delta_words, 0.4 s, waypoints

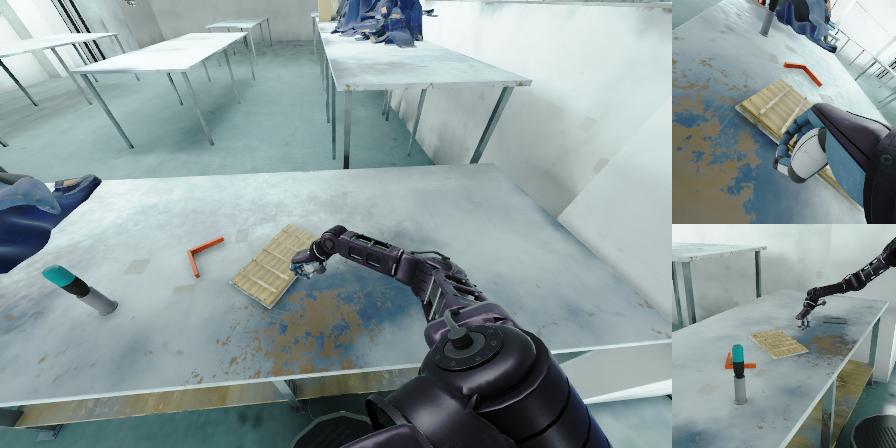R -108 627 399, -7 98 -18, -93 0 37, 0, tips 14 33 90, 16 44 92, 6 37 59, -8 34 52, -18 33 48. Base. Head -34 44. Camera 694, 0 70 71, 100 0 0

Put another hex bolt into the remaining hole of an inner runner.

R left 12 up 2 away 7 tipaway 12 tipright 5t500502499i500499499m500500501r500500500l500500499 B500501500
